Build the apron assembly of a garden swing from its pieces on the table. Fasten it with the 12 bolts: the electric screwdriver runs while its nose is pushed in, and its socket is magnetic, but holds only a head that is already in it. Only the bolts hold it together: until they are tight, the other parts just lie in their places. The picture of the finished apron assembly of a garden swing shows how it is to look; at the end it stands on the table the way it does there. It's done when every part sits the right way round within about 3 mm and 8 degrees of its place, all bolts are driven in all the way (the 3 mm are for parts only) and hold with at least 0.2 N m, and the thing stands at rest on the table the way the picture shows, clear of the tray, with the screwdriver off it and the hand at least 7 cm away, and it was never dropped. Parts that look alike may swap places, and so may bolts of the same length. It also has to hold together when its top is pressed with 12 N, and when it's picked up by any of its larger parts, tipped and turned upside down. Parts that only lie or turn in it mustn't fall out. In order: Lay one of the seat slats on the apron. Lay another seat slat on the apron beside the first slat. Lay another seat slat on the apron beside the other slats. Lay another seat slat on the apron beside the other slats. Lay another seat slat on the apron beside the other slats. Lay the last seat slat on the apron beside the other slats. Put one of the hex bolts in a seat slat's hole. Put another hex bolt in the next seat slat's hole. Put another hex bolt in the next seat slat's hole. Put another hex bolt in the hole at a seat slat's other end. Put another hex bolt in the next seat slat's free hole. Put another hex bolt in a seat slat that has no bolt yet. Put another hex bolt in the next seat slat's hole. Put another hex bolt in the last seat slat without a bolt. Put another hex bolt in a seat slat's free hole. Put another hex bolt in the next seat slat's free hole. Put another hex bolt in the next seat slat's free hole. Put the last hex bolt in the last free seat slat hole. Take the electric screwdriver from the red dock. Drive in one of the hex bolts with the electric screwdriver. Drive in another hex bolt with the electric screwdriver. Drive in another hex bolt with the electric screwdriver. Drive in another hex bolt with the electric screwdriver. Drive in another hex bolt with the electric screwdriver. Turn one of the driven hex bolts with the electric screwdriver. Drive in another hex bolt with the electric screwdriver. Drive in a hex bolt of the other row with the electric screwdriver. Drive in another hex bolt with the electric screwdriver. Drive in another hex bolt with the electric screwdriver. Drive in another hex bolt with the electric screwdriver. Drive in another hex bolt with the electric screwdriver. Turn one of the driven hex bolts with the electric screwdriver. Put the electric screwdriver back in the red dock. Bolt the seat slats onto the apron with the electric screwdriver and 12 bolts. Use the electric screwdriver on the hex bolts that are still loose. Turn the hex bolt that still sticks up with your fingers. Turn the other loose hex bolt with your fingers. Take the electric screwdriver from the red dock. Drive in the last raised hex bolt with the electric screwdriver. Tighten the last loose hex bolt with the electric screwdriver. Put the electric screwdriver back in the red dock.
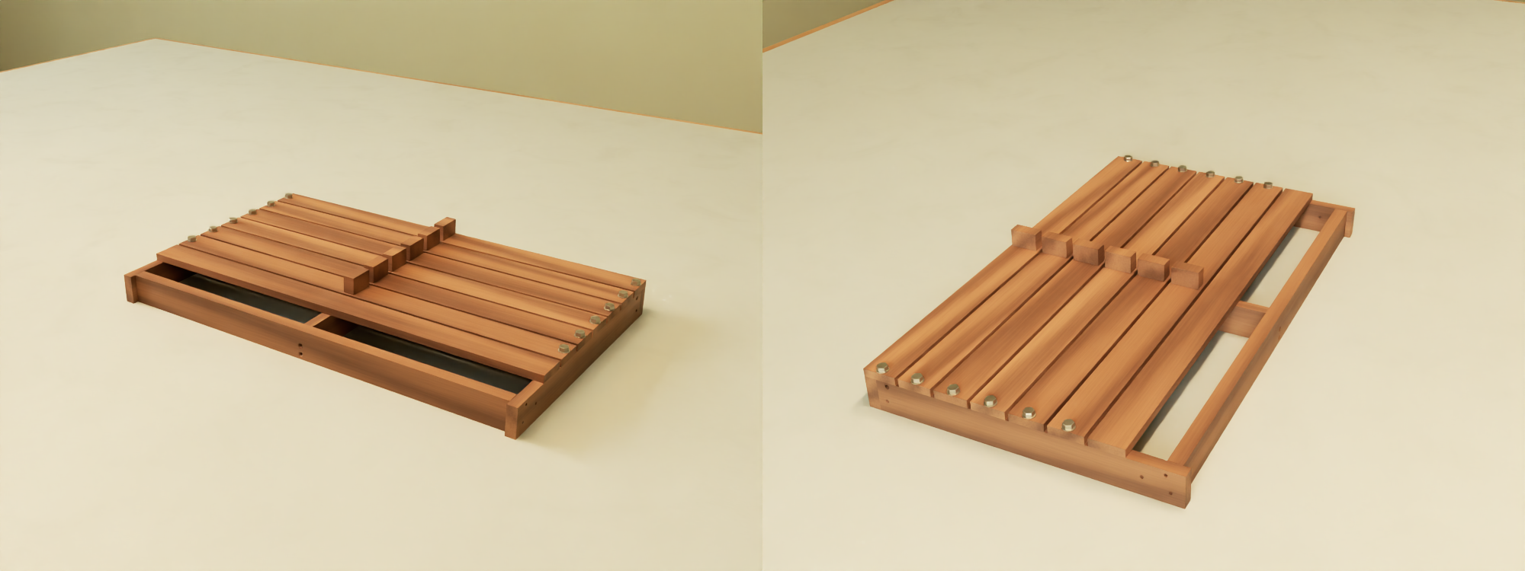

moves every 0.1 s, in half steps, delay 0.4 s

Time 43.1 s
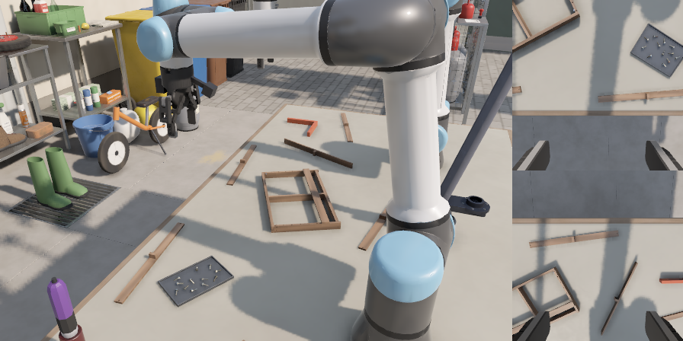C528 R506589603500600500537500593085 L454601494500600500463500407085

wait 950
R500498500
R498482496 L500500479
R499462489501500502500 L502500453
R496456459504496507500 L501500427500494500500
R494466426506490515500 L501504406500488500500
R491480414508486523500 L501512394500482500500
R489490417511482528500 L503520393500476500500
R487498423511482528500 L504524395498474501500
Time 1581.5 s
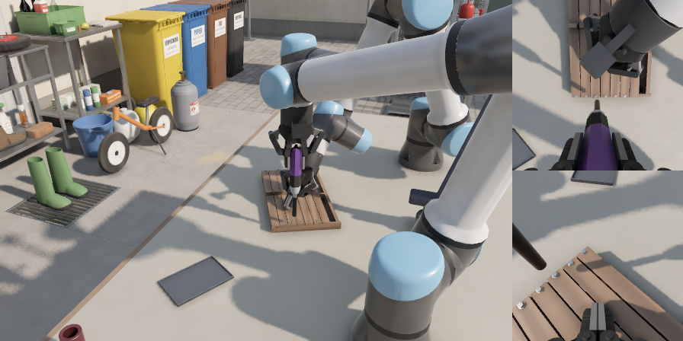C528 R521662505459579453425500566000 L523621487501600502600499508028

hold
hold
hold
hold
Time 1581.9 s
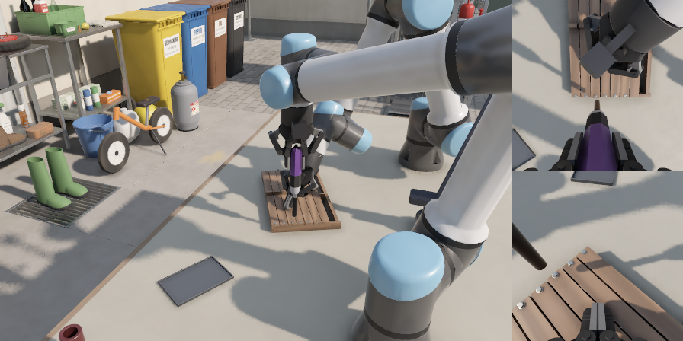C528 R521662505459579453425500566000 L523621487501600502600499508028

hold
hold
hold
hold
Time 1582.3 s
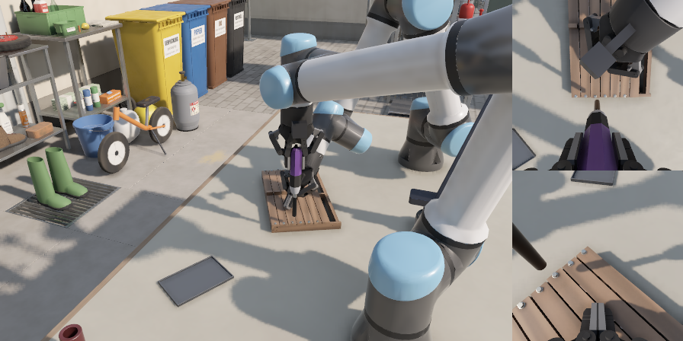C528 R521662505459579453425500566000 L523621487501600502600499508028

hold
hold
hold
hold
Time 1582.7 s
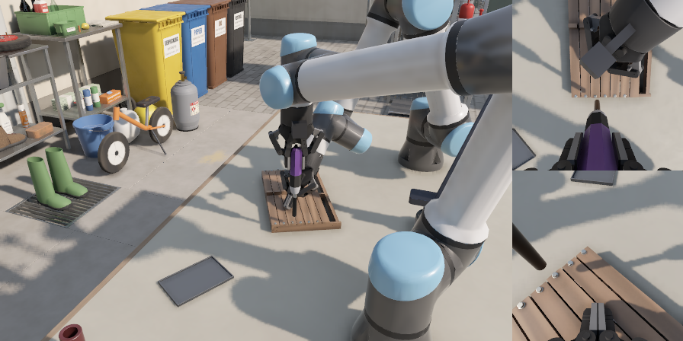C528 R521662505459579453425500566000 L523621487501600502600499508028

hold
hold
hold
hold
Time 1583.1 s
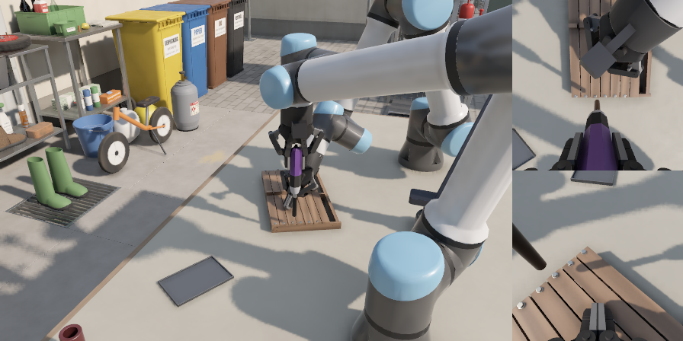C528 R521662505459579453425500566000 L523621487501600502600499508028

hold
hold
hold
hold
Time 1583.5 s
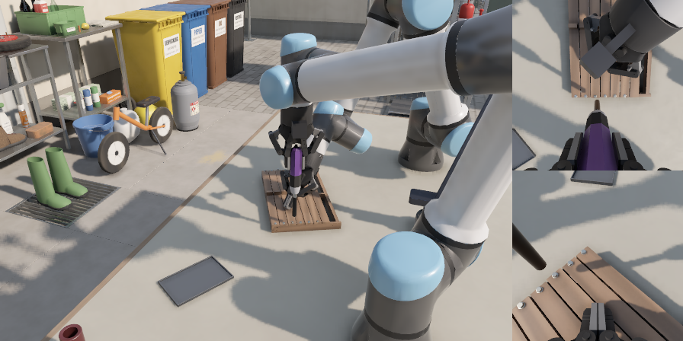C528 R521662505459579453425500566000 L523621487501600502600499508028

hold
hold
hold
hold
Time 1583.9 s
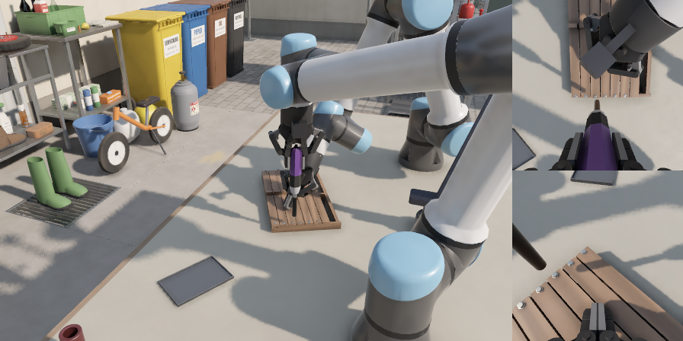C528 R521662505459579453425500566000 L523621487501600502600499508028

hold
hold
hold
hold
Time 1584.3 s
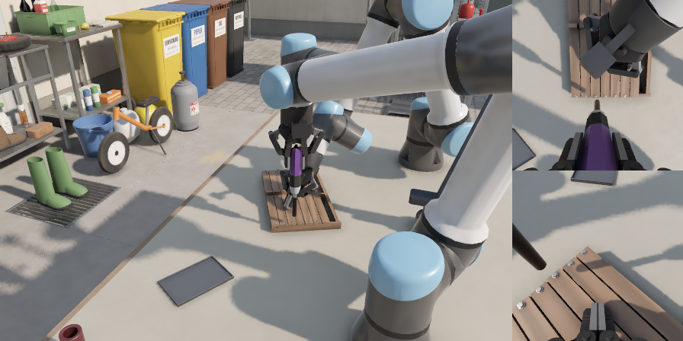C528 R521662505459579453425500566000 L523621487501600502600499508028

hold
hold
hold
hold
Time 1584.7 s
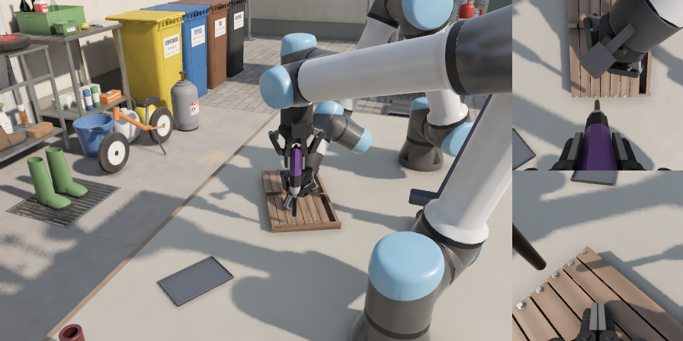C528 R521662505459579453425500566000 L523621487501600502600499508028

hold
hold
hold
hold
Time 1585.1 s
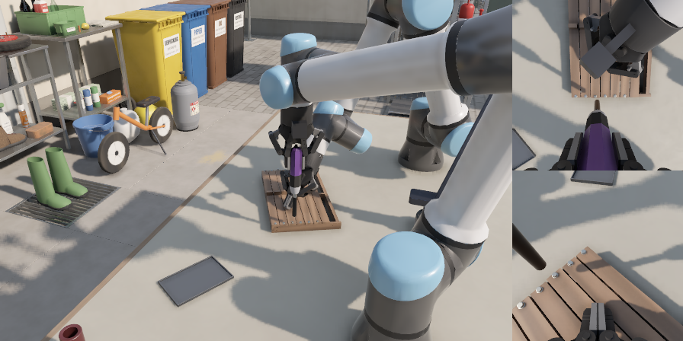C528 R521662505459578453425500566000 L523621487501600502600499508028

hold
hold
hold
hold
